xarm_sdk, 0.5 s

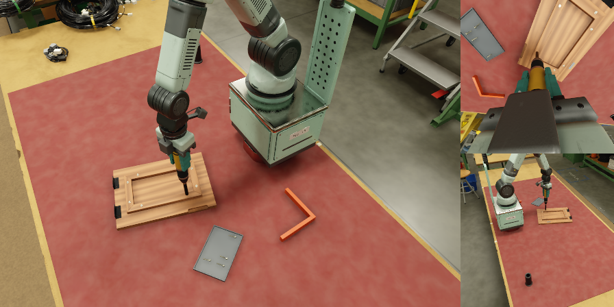R 367 59 955, 0 0 -100, 36 -93 0, 32. Camera 552 655 1690, -33 -57 -76, -86 51 -1
arm.set_servo_cartesian([366.5, 58.7, 954.9, -179.9, -0.1, 21.2])
arm.set_gripper_position(288)

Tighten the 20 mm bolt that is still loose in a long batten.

arm.set_servo_cartesian([366.4, 58.4, 951.9, -180.2, -0.5, 21.1])
arm.set_gripper_position(0)
